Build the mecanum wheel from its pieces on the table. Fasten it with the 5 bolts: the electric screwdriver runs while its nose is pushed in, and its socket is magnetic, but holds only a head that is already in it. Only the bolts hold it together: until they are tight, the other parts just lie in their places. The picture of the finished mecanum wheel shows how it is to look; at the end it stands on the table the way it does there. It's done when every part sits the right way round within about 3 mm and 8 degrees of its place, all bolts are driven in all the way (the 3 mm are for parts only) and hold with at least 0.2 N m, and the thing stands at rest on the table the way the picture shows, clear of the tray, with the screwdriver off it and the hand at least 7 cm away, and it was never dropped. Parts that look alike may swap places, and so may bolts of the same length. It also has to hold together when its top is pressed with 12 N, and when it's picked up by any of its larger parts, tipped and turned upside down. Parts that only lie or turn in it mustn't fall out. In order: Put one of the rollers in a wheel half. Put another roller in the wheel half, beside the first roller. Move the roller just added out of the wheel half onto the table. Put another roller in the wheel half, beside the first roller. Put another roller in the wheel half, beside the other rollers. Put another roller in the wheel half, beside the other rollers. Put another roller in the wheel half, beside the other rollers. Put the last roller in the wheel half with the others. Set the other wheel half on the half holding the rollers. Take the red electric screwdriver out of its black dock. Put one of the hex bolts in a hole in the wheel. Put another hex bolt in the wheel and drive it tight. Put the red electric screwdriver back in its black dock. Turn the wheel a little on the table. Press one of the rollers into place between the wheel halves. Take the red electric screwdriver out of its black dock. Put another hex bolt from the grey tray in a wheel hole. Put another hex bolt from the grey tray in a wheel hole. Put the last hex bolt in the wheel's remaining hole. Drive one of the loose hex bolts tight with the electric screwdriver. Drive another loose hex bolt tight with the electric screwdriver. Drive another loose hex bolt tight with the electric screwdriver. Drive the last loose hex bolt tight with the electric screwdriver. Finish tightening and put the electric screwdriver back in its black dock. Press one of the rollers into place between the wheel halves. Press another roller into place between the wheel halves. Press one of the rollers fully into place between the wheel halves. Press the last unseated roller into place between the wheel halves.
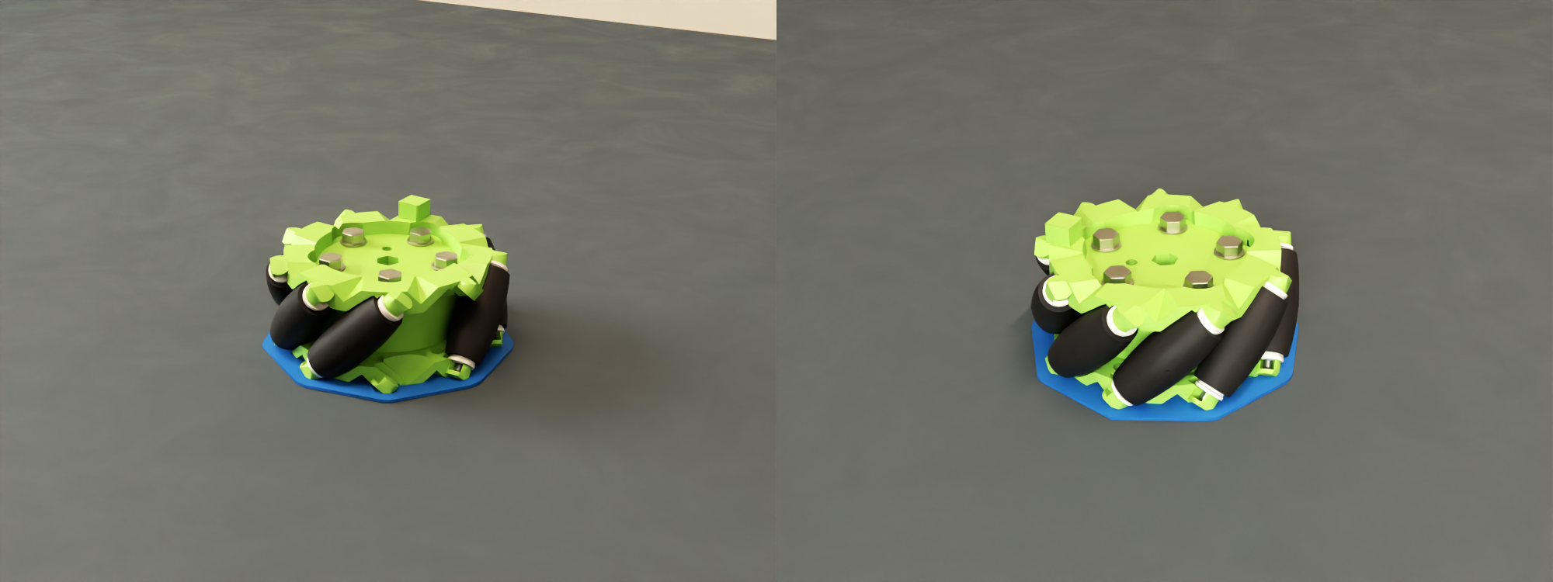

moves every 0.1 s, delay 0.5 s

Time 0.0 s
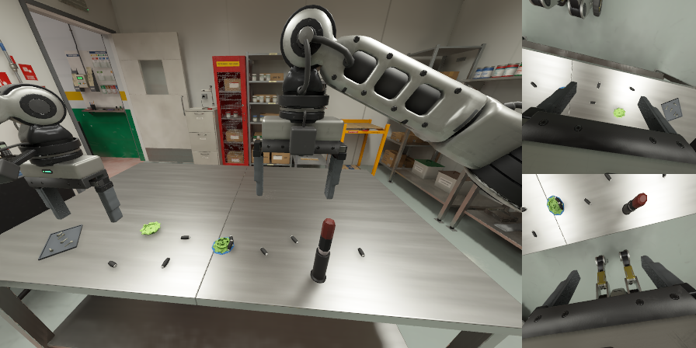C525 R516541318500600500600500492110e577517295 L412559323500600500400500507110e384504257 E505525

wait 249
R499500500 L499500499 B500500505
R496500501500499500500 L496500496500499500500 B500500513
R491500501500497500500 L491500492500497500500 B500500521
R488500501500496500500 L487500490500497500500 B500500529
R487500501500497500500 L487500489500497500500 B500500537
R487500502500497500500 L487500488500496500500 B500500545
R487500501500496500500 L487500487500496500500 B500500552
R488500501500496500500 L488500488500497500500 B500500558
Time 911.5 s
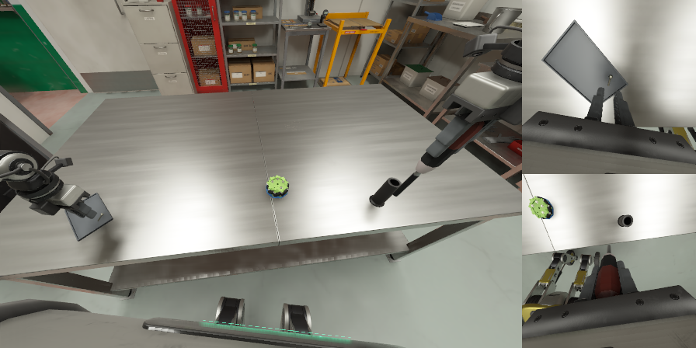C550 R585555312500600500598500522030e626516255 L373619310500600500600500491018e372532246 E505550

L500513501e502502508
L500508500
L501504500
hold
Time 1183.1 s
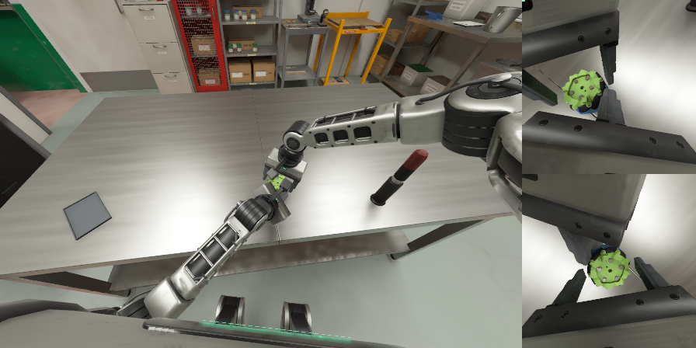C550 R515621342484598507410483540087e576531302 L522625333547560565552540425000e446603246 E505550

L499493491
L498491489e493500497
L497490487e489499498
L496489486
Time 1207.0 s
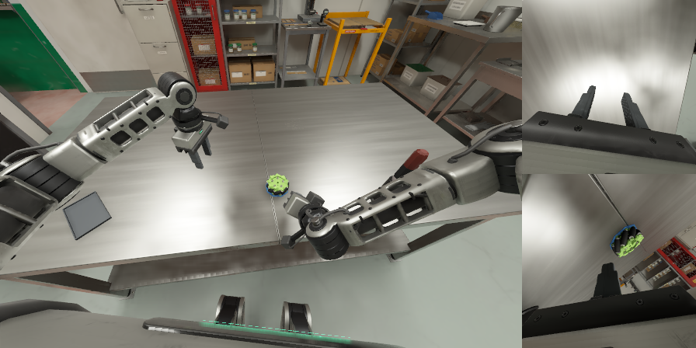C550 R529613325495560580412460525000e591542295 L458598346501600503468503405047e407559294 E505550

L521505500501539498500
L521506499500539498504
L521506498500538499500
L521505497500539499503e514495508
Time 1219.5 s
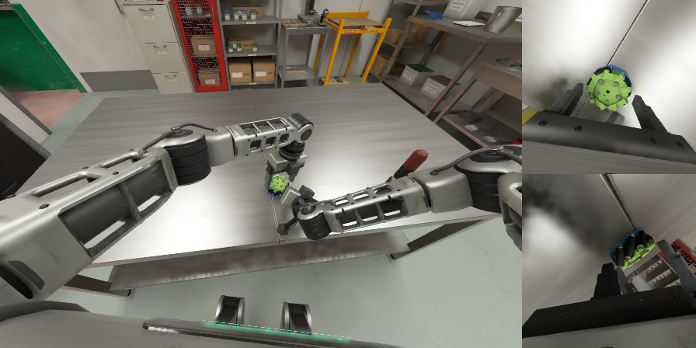C550 R528624337495560580412460525000e591551293 L517621343485599492589517543088e467554306 E505550

R499501501
hold
R500501502
R500501502
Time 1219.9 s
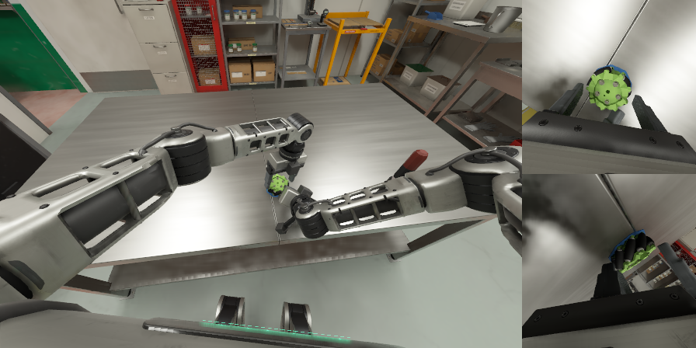C550 R527625338495560580412460525000e590552293 L517621343485599492589517543088e467554306 E505550

R500501502
hold
hold
hold
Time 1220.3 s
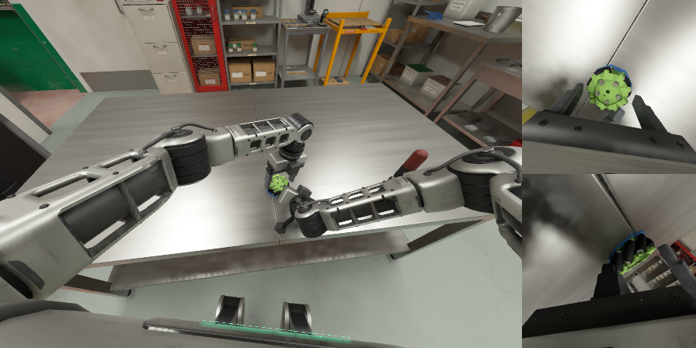C550 R527625339495560580412460525000e589552293 L517621343485599492589517543088e467554306 E505550

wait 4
L500500501500502500500
L500500504501507498500
L500501507502514496500
L499500510502522494500
L500500512502527492500
L499499512501528491500
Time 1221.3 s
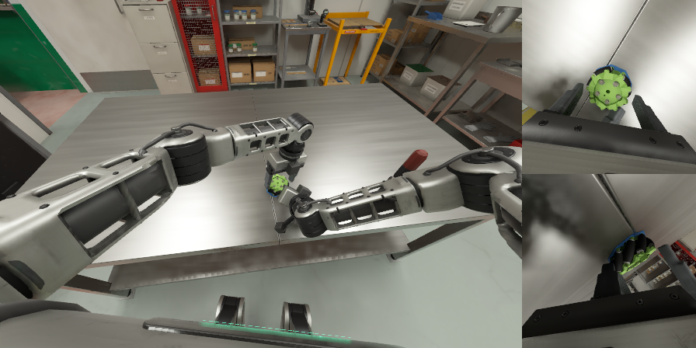C550 R527625339495560580412460524000e589552293 L517621343485599492589517543088e467554306 E505550

L499500510500524492500
L498500506500515495500
L497501503500507498500
L496501502
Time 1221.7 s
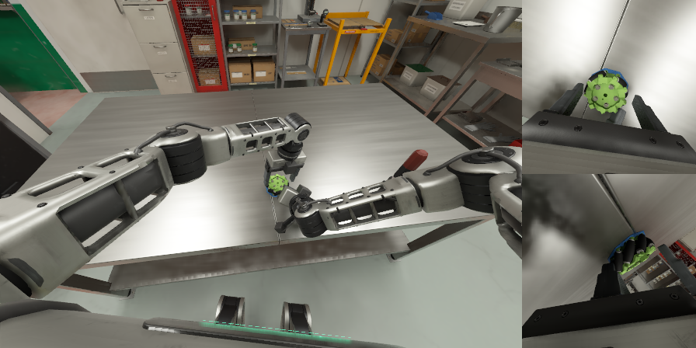C550 R527625339495560580412460524000e589552293 L517622345489599497596511525088e464554307 E505550

L497500501
hold
L500500500
hold
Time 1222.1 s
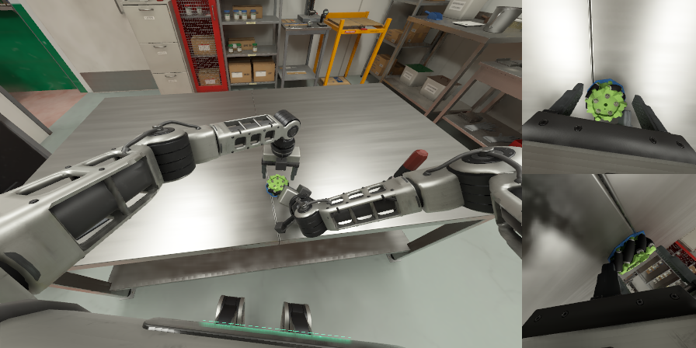C550 R527625339495560580412460524000e589552293 L516621349499600500600501492088e459554308 E505550

hold
hold
hold
hold
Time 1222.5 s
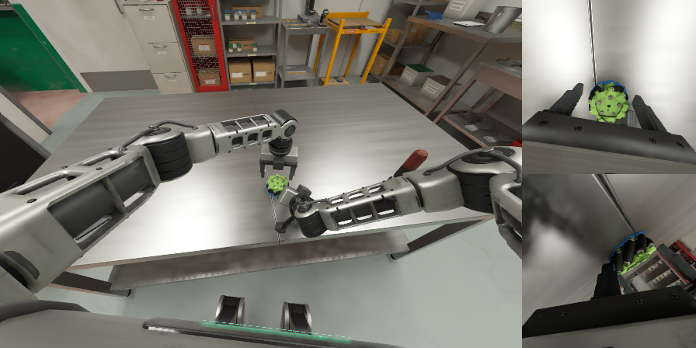C550 R527625339495560580412460524000e589552293 L515621350500600500599500490088e457554308 E505550

hold
L499501499
hold
L498502499
L499502499
L499502498e497498502
L500502498
L499502498
L499503496
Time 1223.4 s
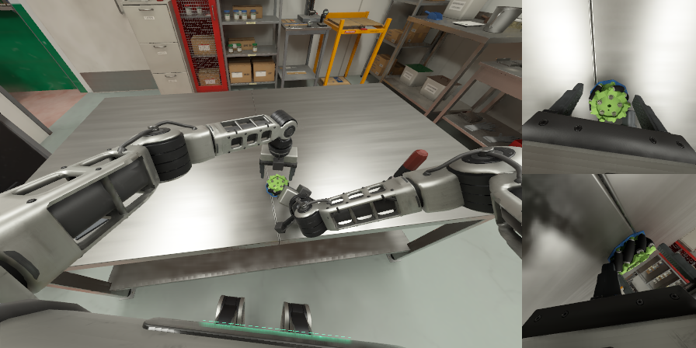C550 R527625339495560580412460524000e589552293 L515622349500600500599500490088e457554308 E505550

L499504496
L499504495
hold
L499504495
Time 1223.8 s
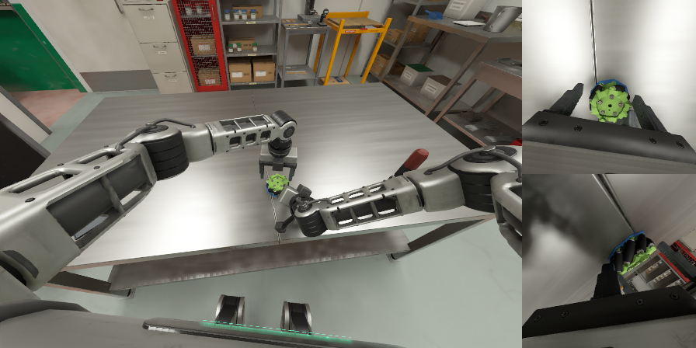C550 R527625339495560580412460524000e590552293 L514621349500600500600500490088e456553309 E505550

hold
hold
hold
hold
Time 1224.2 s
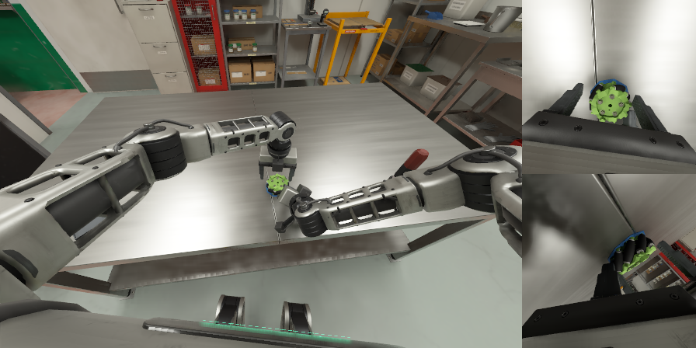C550 R527625339495560579412460524000e590552293 L514622348501600501600499491088e455554309 E505550

hold
hold
R500502502
R501502503
R501503503
R501503504
R501503504500500499500
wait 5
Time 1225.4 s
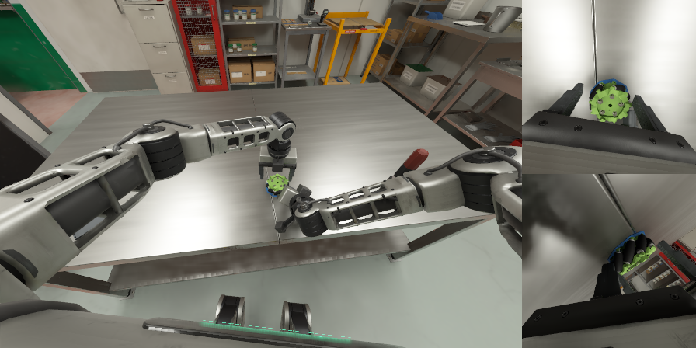C550 R526625339494560580412460524000e590552293 L514622349501600502600499492088e454554309 E505550

hold
hold
hold
L500504494
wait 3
L500504493
hold
hold
L500504492
hold
hold
L499504492
hold
L499504491
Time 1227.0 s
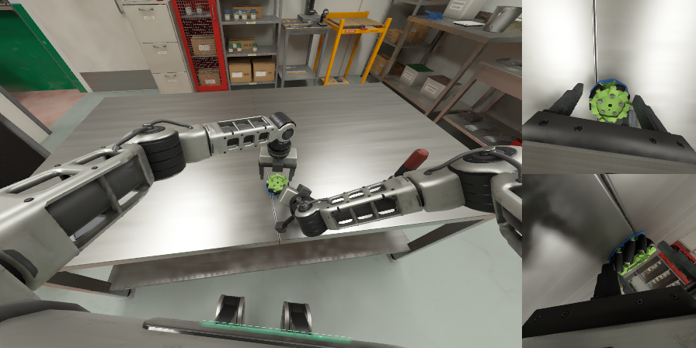C550 R527625339494560580411460524000e590552293 L514622348501600502600499492088e454554309 E505550

hold
hold
hold
L498504491
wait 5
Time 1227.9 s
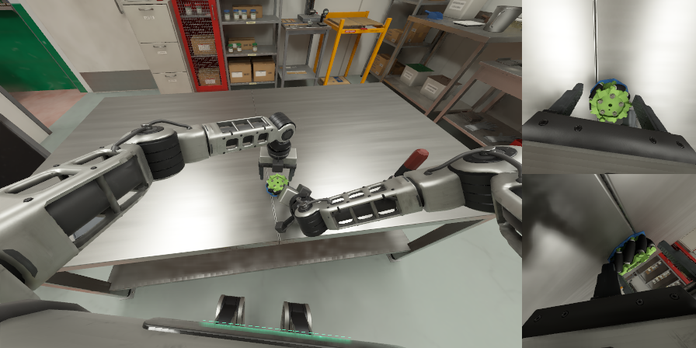C550 R526625339494560580411460524000e590552293 L514622348501600503600499493089e454554309 E505550

hold
hold
hold
hold
hold
hold
R501501502
R501500501
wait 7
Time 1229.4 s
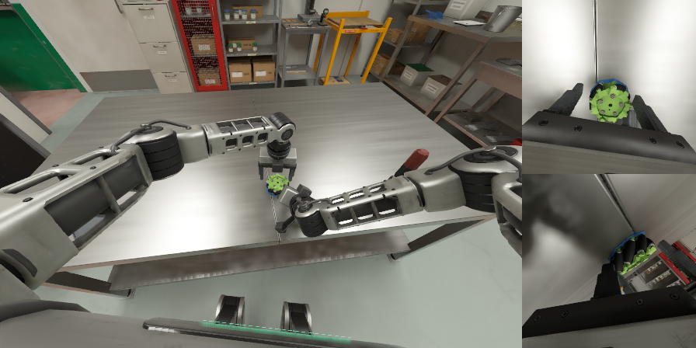C550 R526625339494561579411460524000e590551293 L514622348501600503600499493089e453554309 E505550

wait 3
L498503491
L499503491
hold
hold
L499502491
L498501491
hold
L498502492497504501500
hold
L497501501
L497501501
hold
hold
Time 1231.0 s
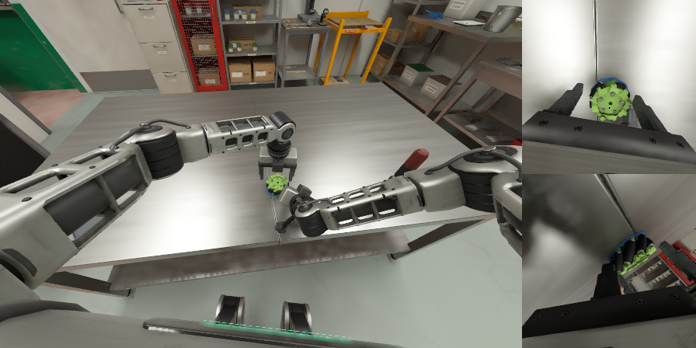C550 R527625339494560579411460524000e590551293 L514621347501600502600499493089e453554309 E505550

L498501502
hold
L498501502
L498501504
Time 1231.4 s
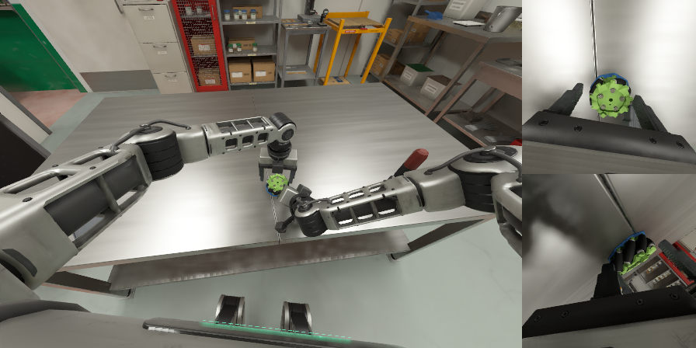C550 R527625339495560579411460524000e590552293 L514621346501600500599499490089e453554309 E505550

L498501505
L499501506
L499501506
hold
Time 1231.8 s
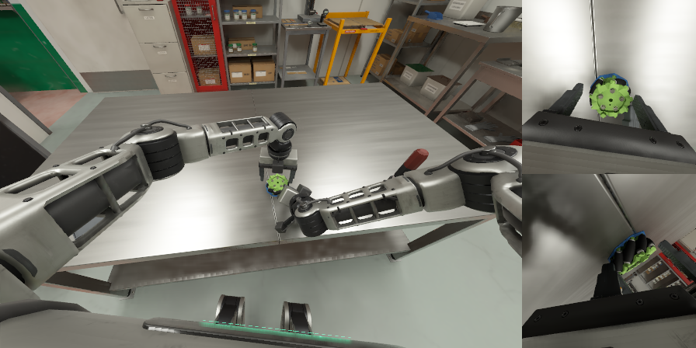C550 R527625339495560579411460524000e590552293 L514621346501600500599499490089e453554309 E505550

hold
hold
hold
hold
